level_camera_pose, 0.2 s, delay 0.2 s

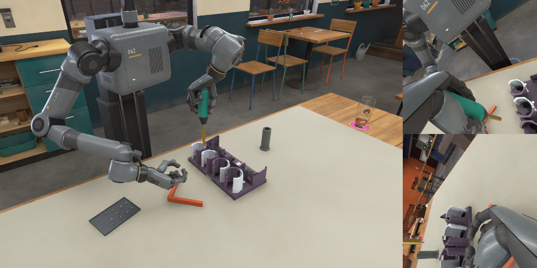R -79 625 805, 68 3 74, 62 52 -59, 3, tips 17 33 107, 25 60 109, 6 44 75, -13 41 66. L 3 409 849, 5 99 -15, 88 -11 -45, 28, tips 17 -25 123, 26 -71 125, 6 -69 124, -14 -43 56. Base. Camera 731, -1 51 86, 100 1 0
R480656451568503574562552441003t500500500i500500500m500500500r500500500 L501602462505599485588489455028t500500500i500500500m500500500r500500500 B500500500

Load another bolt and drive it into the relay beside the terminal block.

R459658441572540556537546419003m500500499r500500499 L524603465506599486593489464012t503473491i500515496m499510497r500501501
